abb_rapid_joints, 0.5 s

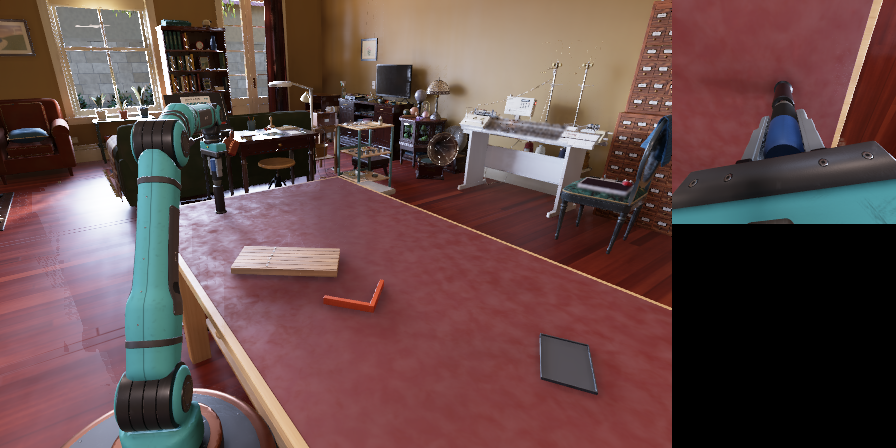R joints -28 27 67 0 86 45, 824 398 169, 0 1 -100, 30 95 1, 35. Base. Camera -397 -642 578, 85 36 -38, 39 -92 0
MoveAbsJ [-27.5,26.6,67.5,0.0,85.7,45.2], vmax, fine, tool0;
g_MoveTo 35.2;
Set_base [0.0,0.0,0.0];

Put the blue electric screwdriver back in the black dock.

MoveAbsJ [-27.5,26.5,67.9,0.0,85.2,45.1], vmax, fine, tool0;
g_MoveTo 25.6;
Set_base [0.0,0.1,0.0];
